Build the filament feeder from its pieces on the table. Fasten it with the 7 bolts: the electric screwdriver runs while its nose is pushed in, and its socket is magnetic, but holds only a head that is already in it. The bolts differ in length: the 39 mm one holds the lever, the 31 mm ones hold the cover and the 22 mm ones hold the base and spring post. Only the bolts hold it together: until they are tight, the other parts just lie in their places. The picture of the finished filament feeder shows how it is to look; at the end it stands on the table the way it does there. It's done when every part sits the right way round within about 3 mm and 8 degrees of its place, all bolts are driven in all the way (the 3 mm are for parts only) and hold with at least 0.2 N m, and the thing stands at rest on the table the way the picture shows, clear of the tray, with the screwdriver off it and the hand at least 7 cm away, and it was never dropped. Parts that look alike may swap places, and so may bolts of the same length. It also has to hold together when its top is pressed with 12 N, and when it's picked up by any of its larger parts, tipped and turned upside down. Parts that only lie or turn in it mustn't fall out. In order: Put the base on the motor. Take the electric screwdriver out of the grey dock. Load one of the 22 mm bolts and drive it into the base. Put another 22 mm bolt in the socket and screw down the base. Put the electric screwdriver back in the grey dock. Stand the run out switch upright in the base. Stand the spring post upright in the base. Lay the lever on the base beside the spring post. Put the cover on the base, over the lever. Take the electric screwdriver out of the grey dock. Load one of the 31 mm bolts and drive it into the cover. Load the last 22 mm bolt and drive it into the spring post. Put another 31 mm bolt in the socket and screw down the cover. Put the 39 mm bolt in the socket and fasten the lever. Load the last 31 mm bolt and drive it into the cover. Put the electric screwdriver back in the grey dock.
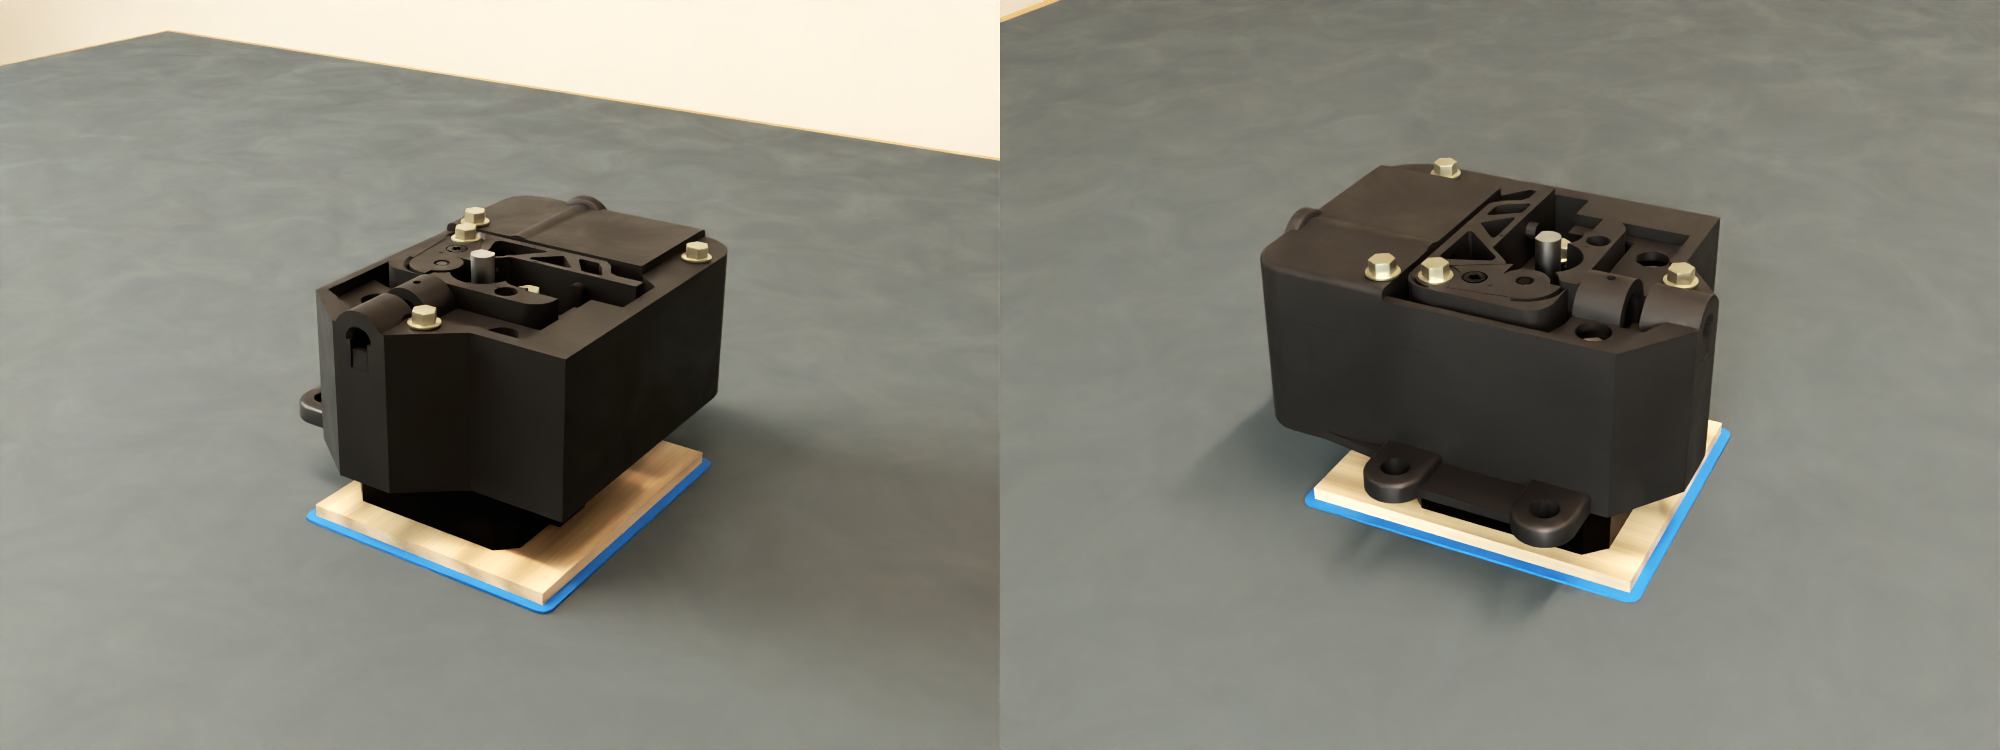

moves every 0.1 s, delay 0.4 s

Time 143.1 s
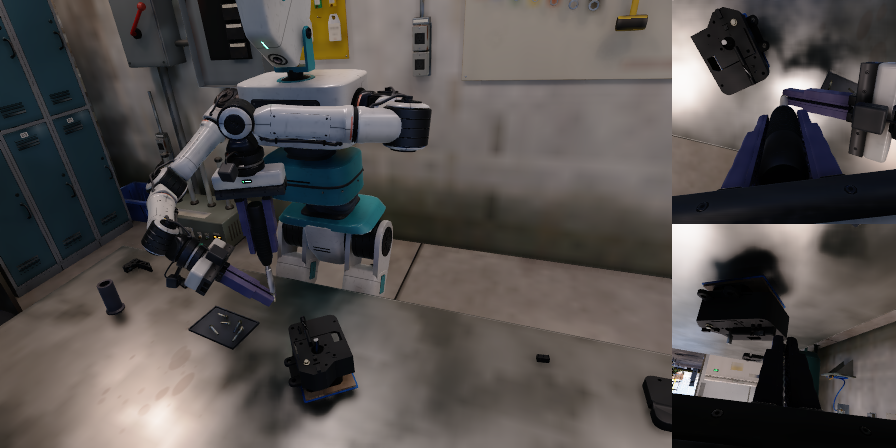C529 R452646431579559487516500599004e376608511 L453615431500600500400500500033e526559439

L500499501500482500500
L500500501500482500500
L500500501500482500500
L500500501500482500500
L500500500500481500500
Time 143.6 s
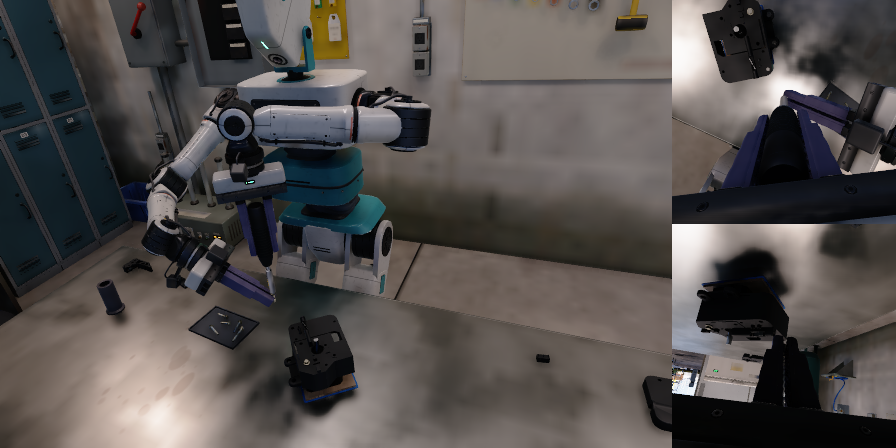C529 R452646431579560487516500599004e376608511 L453615431500600500403500474033e526559439

L500500500500481500500
L500500500500482500500
L500500500500482500500
L500500500500482500500e501496501
L500500501500482500500
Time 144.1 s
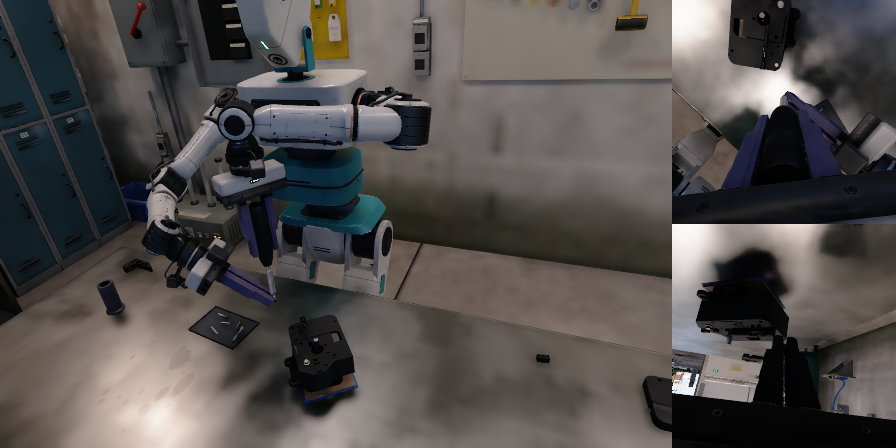C529 R452646431579560487516500599004e376608511 L453615431500600499419500442033e526558439

L500500501500482500500
L500500501500482500500
L500499500501482501500
L500499500501481500500
L500499501501485500500
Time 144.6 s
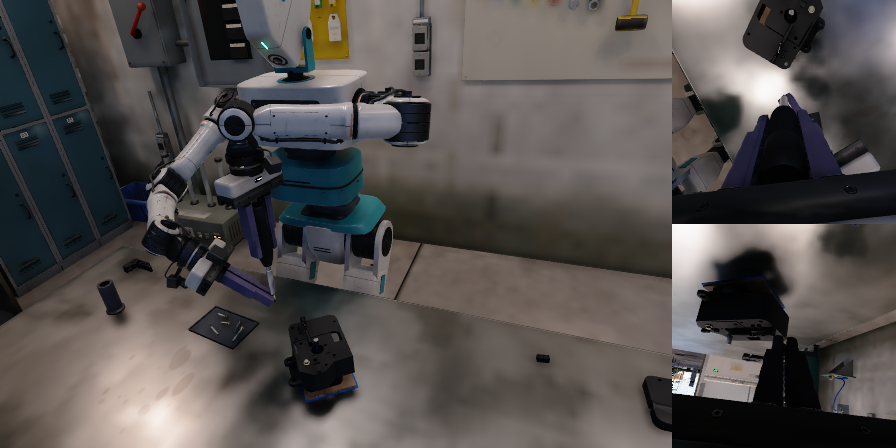C529 R452646431580559487516500599004e376608511 L453615431500600499444499417033e527557440

L500498501500493500500
R500500500
hold
hold
hold
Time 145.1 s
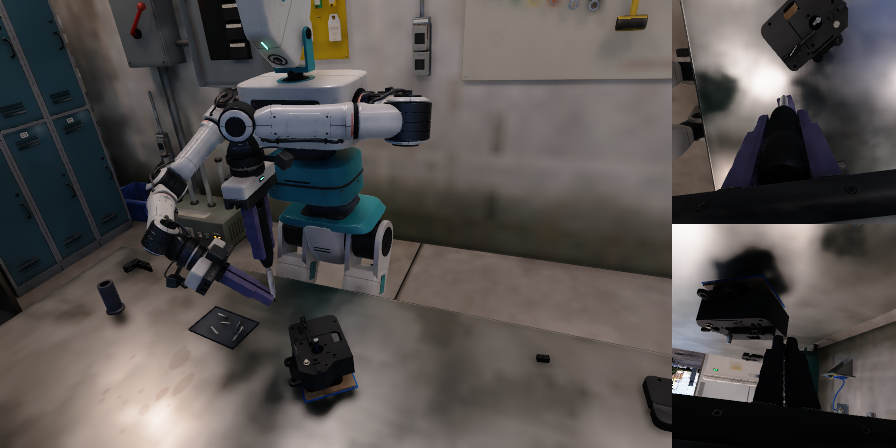C529 R452646431580559488515500599004e376608511 L453616431500600499471499404033e527557440

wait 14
R500501500500500501514
hold
hold
hold
L500499500
hold
hold
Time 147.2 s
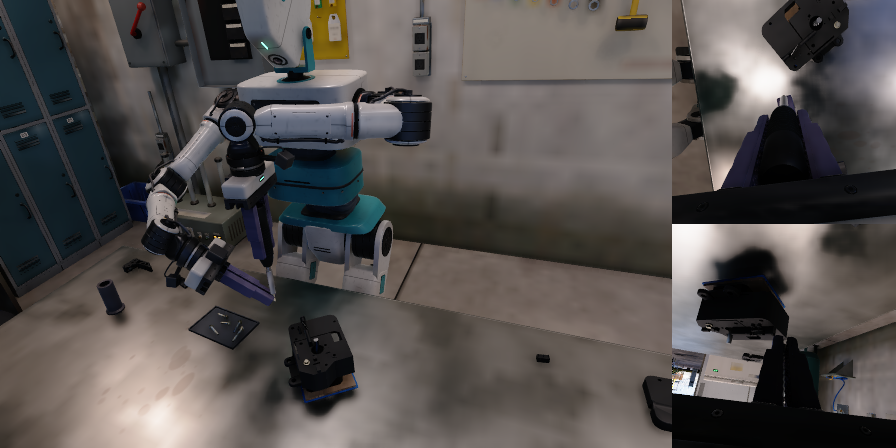C529 R452646431579560487515500599004e375608511 L453615432500600499473499404033e527556440

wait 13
R497497501 L502496498
R492494502 L504492495
R485488504500500501500 L510487489
R480482508500499504500 L517483482
R477479515501497509500 L524484473
R476479523501496514500 L529490467
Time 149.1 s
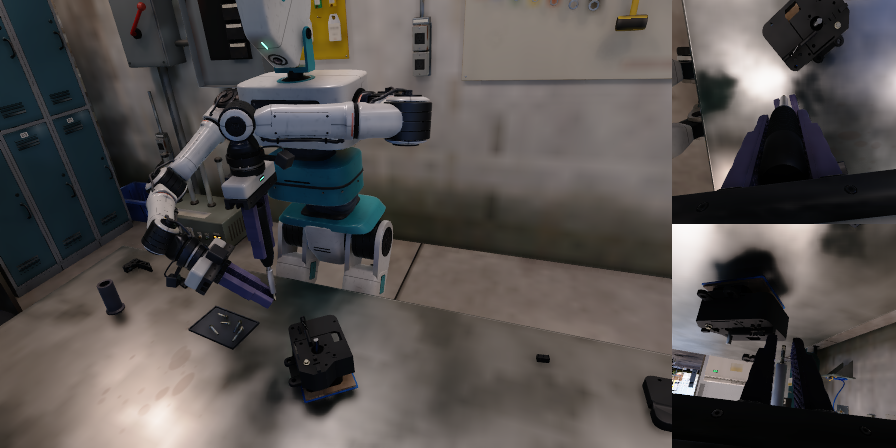C529 R451646431579560487516500599018e375607511 L453615431500600499473499404033e527556440

R475480531501496517500 L533497464
R476480538501495517500 L534504465
R476481541502495516500 L533512467e520506502
R476483543502496515500 L531520469
R476485544502496514500 L524526475500500500500
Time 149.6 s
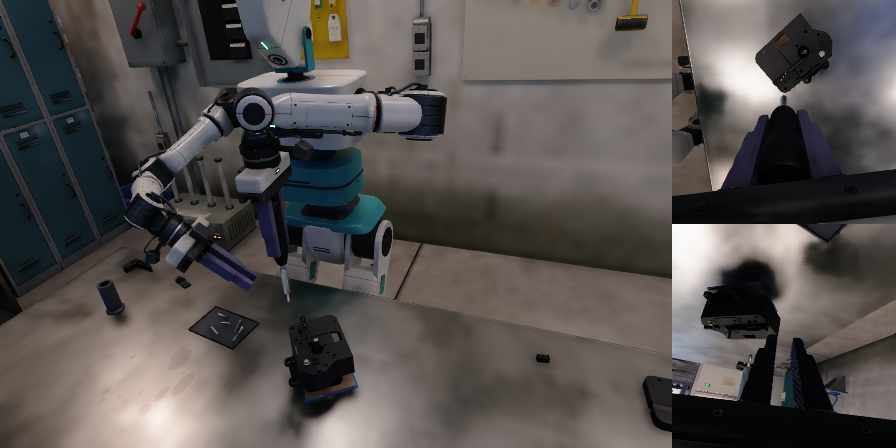C529 R440636437571570490512502599018e366599514 L464608420500600500473500404033e535555441

R477485545502496514500 L516530482
R477486546502495515500 L509525488
R476486546502495515500 L505516494
R477488545502495516500 L502507498
R480492541502495517500
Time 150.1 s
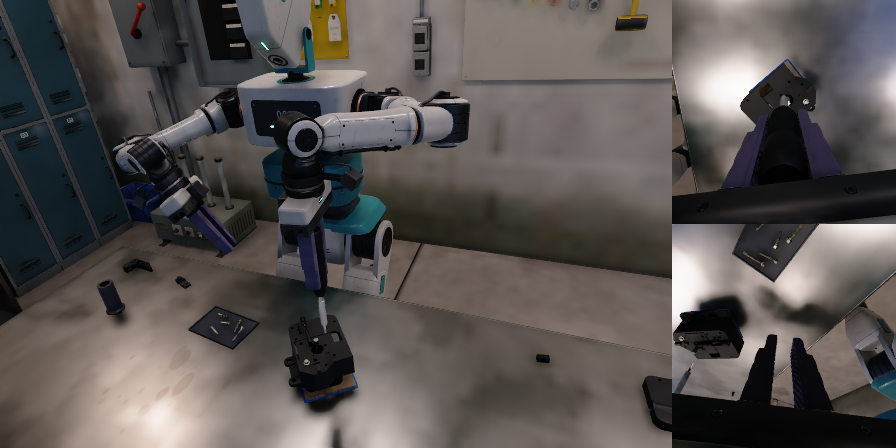C529 R426626459547588494504504600018e354587524 L482617403499600500473500404033e545560441

R485497532503495517500 L500499500
R490499522503496515500e502484494
R494501514502497511500
R497501508501498507500e502487495
R499501504501499504500
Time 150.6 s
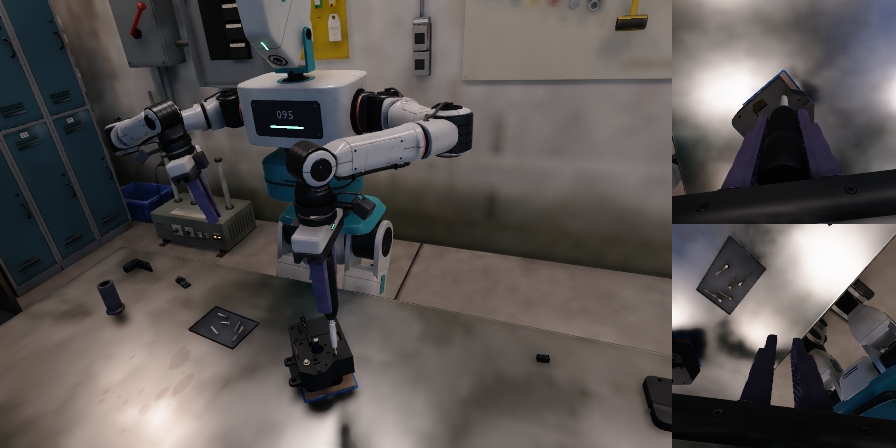C529 R413620483519598497495504600018e347577533 L485626399500600500472500404033e546564441

hold
hold
hold
hold
hold
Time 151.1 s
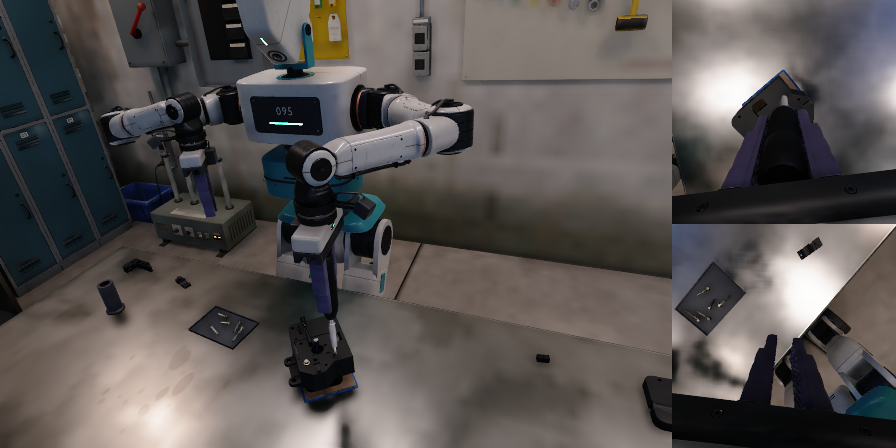C529 R409620490500600500490500599018e348570531 L485625399500600500472500404033e547562441

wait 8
R500500500
hold
hold
hold
hold
hold
L499499500
L498500500
L498501500
L499501500
L500502501
L500503501
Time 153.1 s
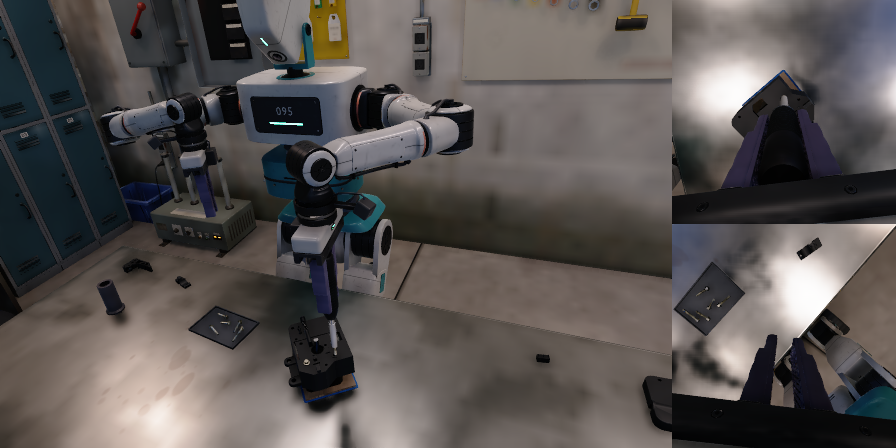C529 R409620490500600500490500599018e348570531 L485626399500600500473500404033e547563441

L500503500
L500503500
L500504500
L500504500
L500502500
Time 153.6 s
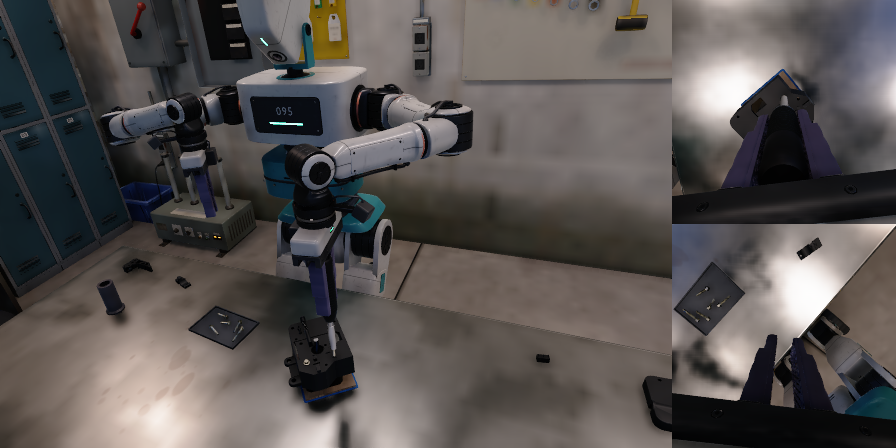C529 R409620490500600500490500599018e348570531 L484627399500600500473500404033e546563441

L500501500
hold
hold
hold
hold
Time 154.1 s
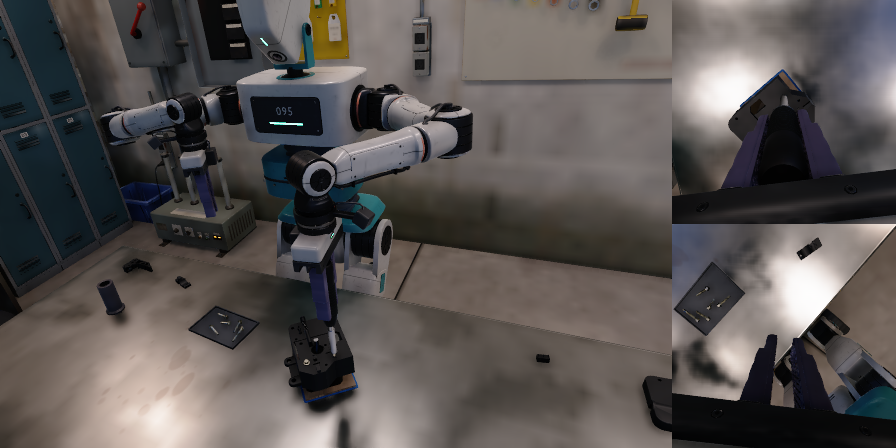C529 R409620490500600500490500599018e348570531 L484630399500600500472500404033e546564441

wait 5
L500502501
L500504501
L500506500
L500506500
L500506500
L500506501
L500507501
hold
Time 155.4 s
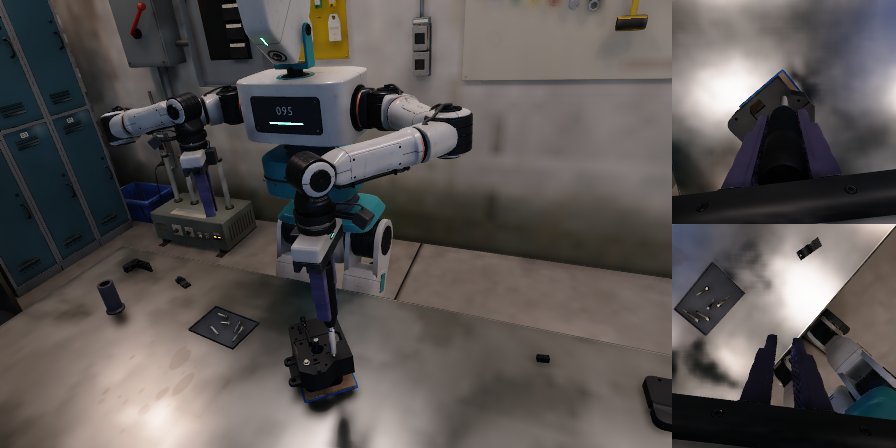C529 R409620490500600500490500599018e348570531 L484630399500600500473500404033e546565441

L501507500
hold
L500507500
L500508500
hold
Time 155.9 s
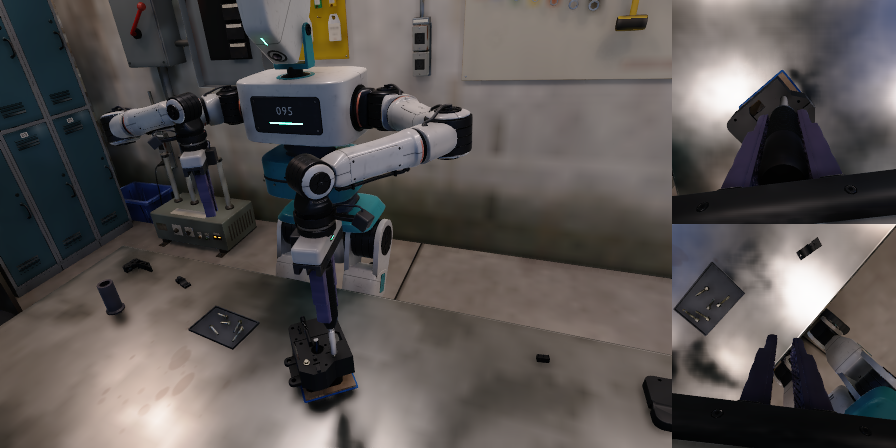C529 R409620490500600500490500599018e348570531 L484631399500600499473499404032e546565441

hold
hold
L500508501
hold
hold
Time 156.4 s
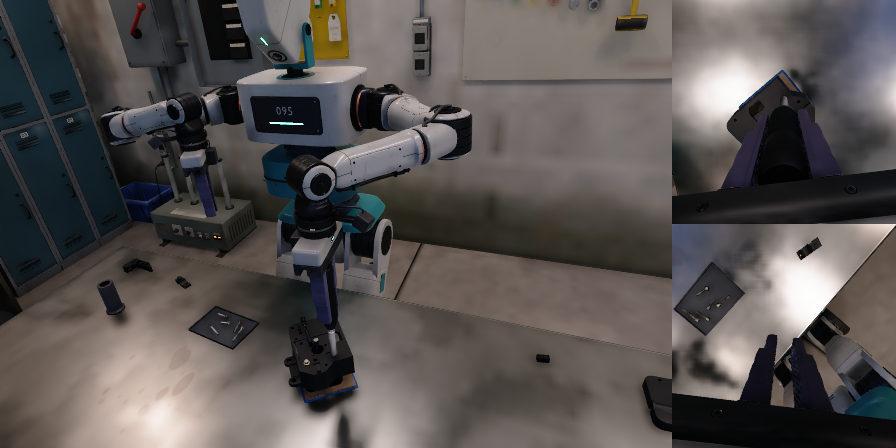C529 R409620490500600500490500599018e348570531 L484631399500600499473499404033e546565441

hold
L500508500
hold
hold
hold
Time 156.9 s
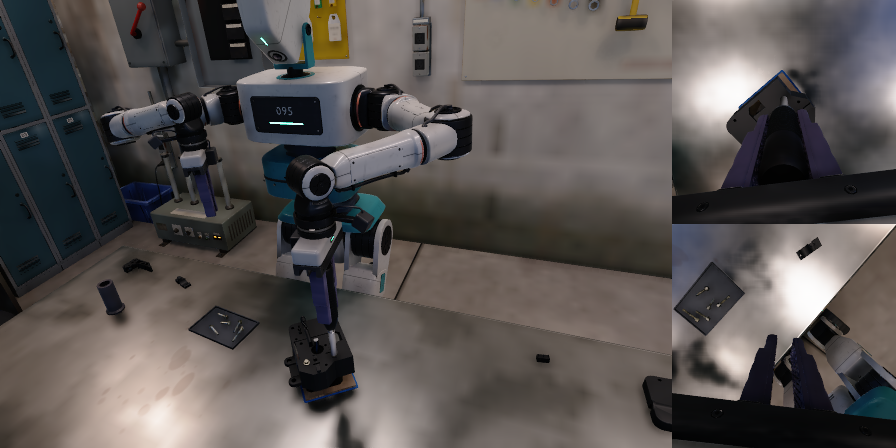C529 R409620490500600500490500599018e348570531 L484632399500600499473499404033e546565441

L500508501
hold
hold
hold
hold
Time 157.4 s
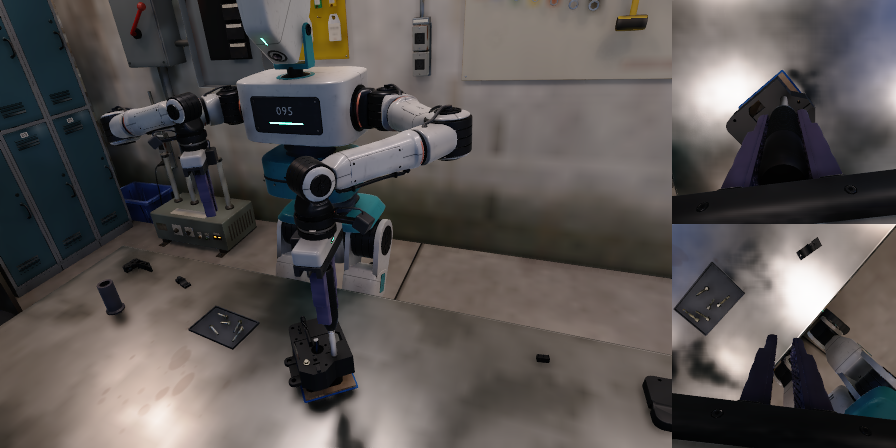C529 R409620490500600500490500599018e348570531 L484632399500600499473499404033e546565441

L500508500
hold
hold
hold
L501508501
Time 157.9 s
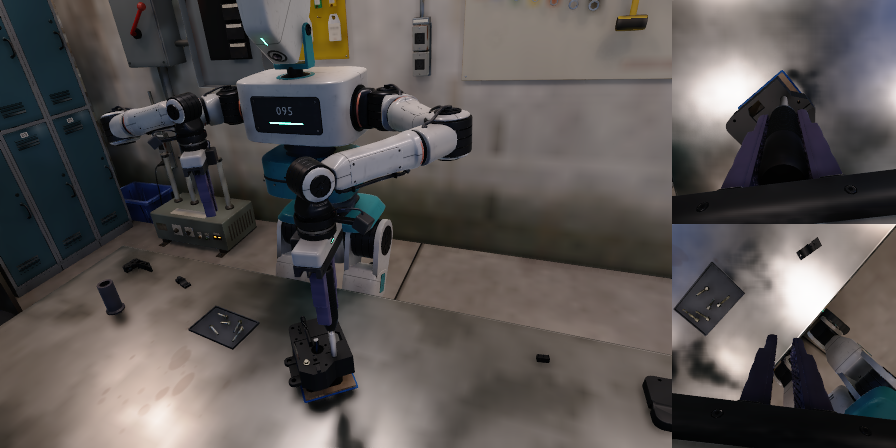C529 R409620490500600500490500599018e348570531 L484632399500600499473499404033e546565441

hold
L500508501
hold
hold
hold
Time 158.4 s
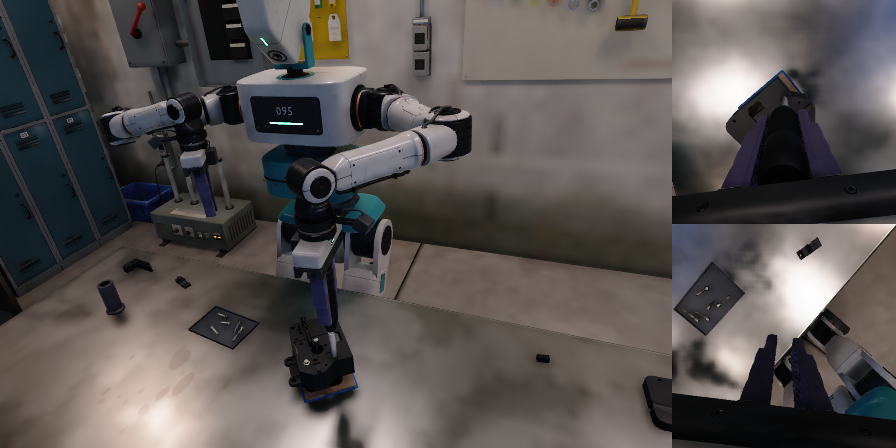C529 R409620490500600500490500599018e348570531 L484632399500600500473500404033e546566441

Le499534500
Re500500500
hold
hold
hold
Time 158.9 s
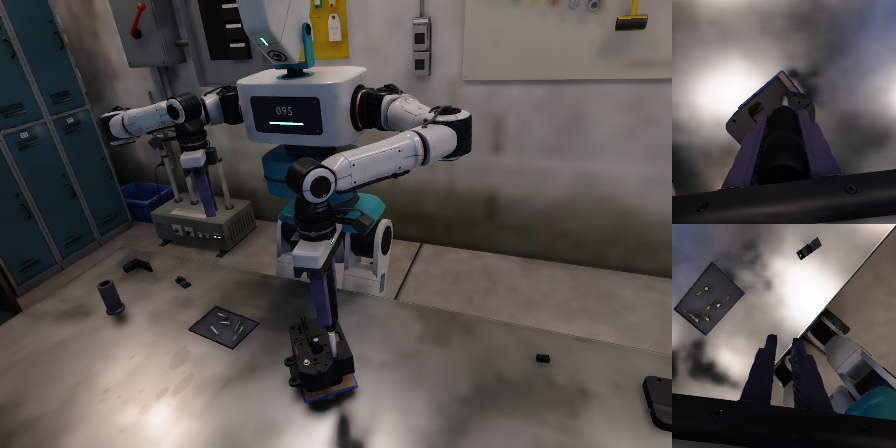C529 R409620490500600500490500599018e348570531 L484632399500600499472499404033e546566441

hold
hold
hold
hold
hold
hold
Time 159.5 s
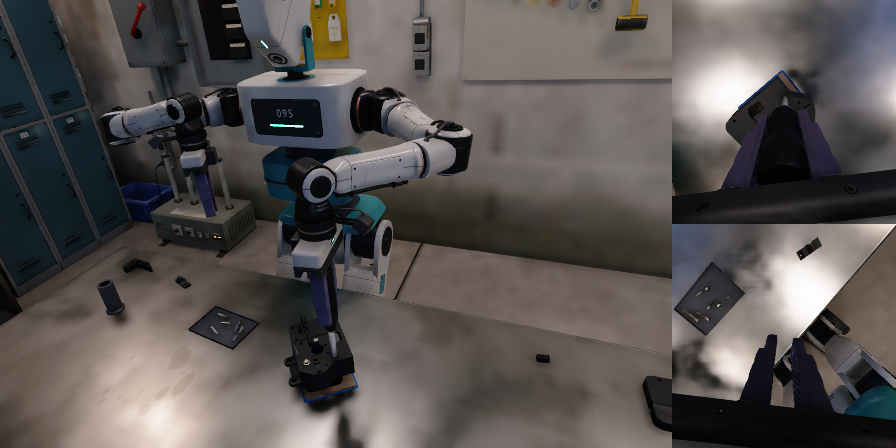C529 R409620490500600500490500599018e348570531 L484632399500600499473499404033e546573441

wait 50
L500505501
L500502501
L501498501
L501494501
L501487501
L500477501
L499471501
L499470501
L500476500
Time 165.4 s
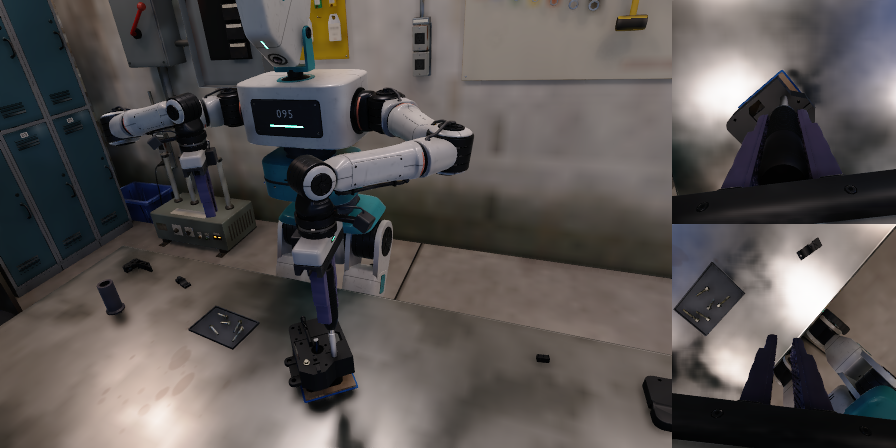C529 R409620490500600500490500599018e348570531 L484631399499600499473499404033e546572441

L500484500
L500492500
hold
hold
hold
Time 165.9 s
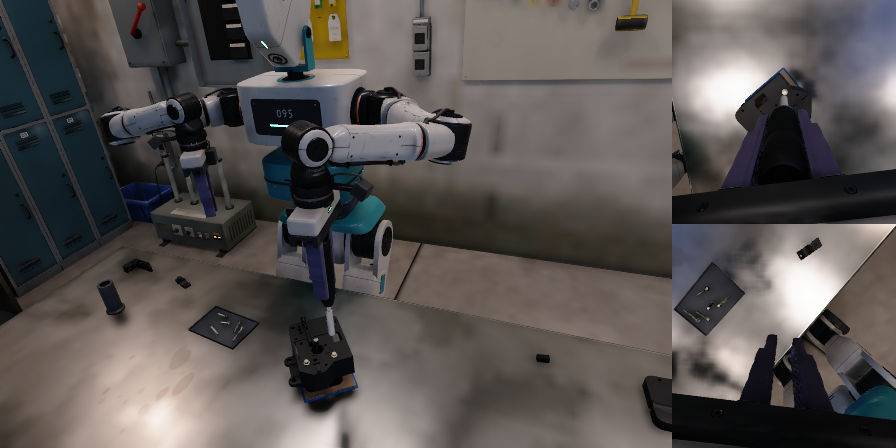C529 R409620490500600500490500599018e348570531 L485618400500600500473500404033e545567441

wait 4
B500500499
R499500501 L498499500 B500500495
R497500504500501500500 L493499500500501500500 B500500486
R495500507500502500500 L486499501500503500500 B500500476
R493500509500503500500 L480499502500504499500 B500500467
R492500510500504500500 L479499502499504499500 B500500459
R493500511500504500500 L480498502499504500500 B500500451
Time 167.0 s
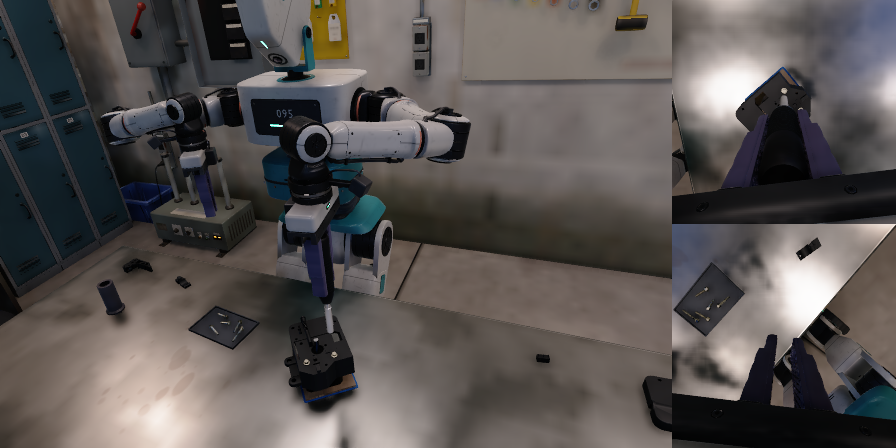C529 R409620491500600500490500600018e348570532 L483616399500600500472500404033e543566440

R494500511500504500500 L481498503500503501500 B500500444
R495500510500504500500 L482498504500503500500 B500500438
R496500509500503500500 L484499505499503500500 B500500433
R497500508500502500500 L487499505499503500500 B500500428
R498500507500502500500 L489499505 B500500425
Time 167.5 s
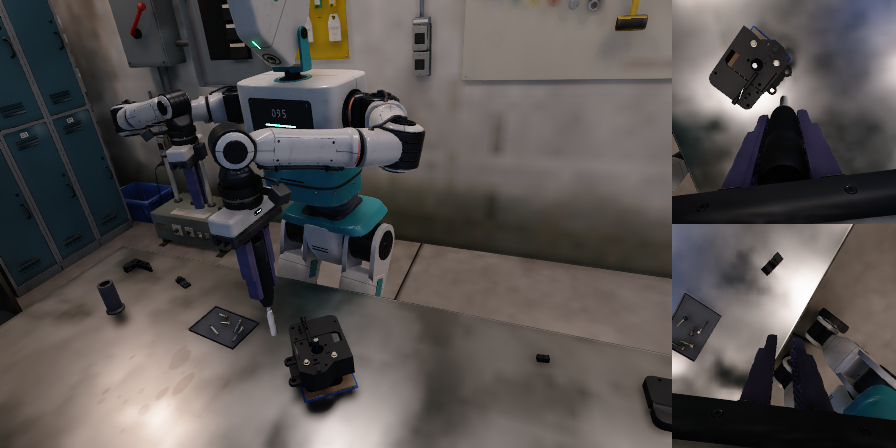C529 R398620505500600500510500599018e344570556 L453616401500600500453500412033e518565432

R499500506500502500500 L491499505500502501500 B500500422
R500500505 L494499504 B500500421
R500500503500501500500 L496498503500501500500 B500500421
L499498501 B500500423
R500500500 L501499499 B500500425
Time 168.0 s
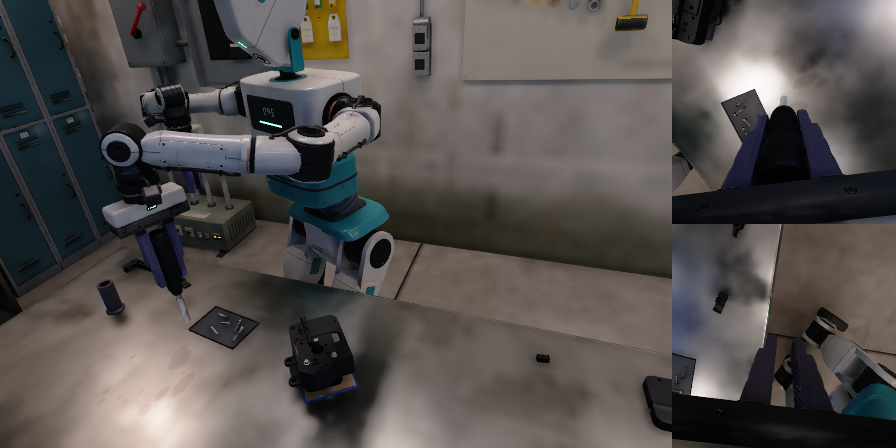C529 R387620533500600500541500591018e350571597 L406616417501600500428501431033e477565428

R500500498 L503499497 B500500428
R500500496500499500500 L505499495500499501500 B500500432
R499500495500498500500 L506499493500498501500 B500500438
R499500494500497500500 L507499492500498500500 B500500444
R499500492501497500500 L508499489500497500500 B500500451
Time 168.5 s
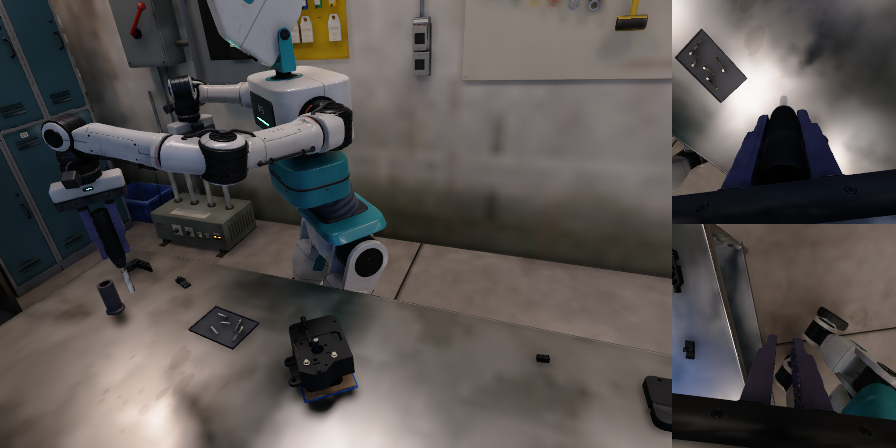C529 R385620562500600500568500573018e370571634 L367616446501600500410501457033e438565435

R498500491501497500500 L508499487500497500500 B500500459
R497499490500497500500 L509499485501497500500 B500500467
R496500489500497500500 L510499484501497500500 B500500476
R496500489500496500500 L510499483500496500500 B500500485
R496500488500496500500 L511499482500496499500
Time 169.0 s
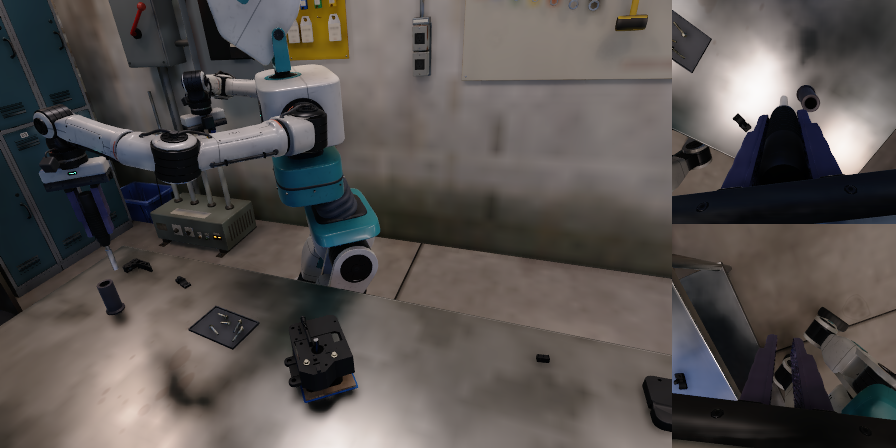C529 R389620580500600500581500559018e389571653 L348616470500600500403500476033e415565442

R496500488500496500500 L510499482500496499500
R496500491 L508499486500497500500
R498500495499499500500 L505499493
R500500499499499500500 L502499498
R500500500 L501499500
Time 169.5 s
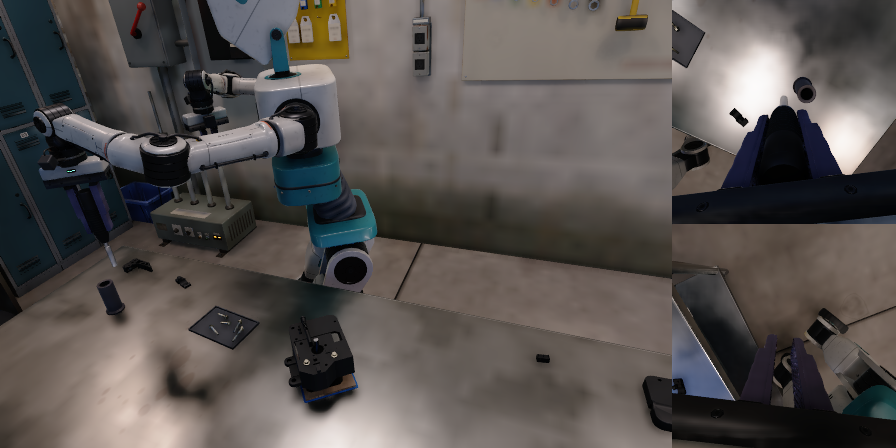C529 R389620581500600500582500558018e393571654 L347616471500600500403500477033e412566440

hold
hold
L501499499500499500500
hold
L500499501500500500500
